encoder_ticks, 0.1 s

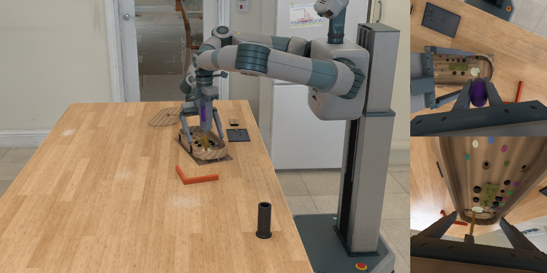R joints 101 19 -121 89 -27 40 100, 581 76 828, -24 67 -70, -94 -34 0, 128. L joints 111 29 -110 104 -73 76 -81, 581 117 901, -2 -1 -100, -50 87 0, 34. Torso joints 587. Base. Camera 646 1947 1562, -3 -93 -36, -100 4 -1
3192,2269,668,3065,1742,2505,3190,128,3309,2374,795,3227,1219,2918,1131,34,587,0,0,2048

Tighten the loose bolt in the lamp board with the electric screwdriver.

3192,2269,668,3064,1742,2506,3190,128,3310,2377,796,3229,1220,2918,1130,24,587,0,0,2048
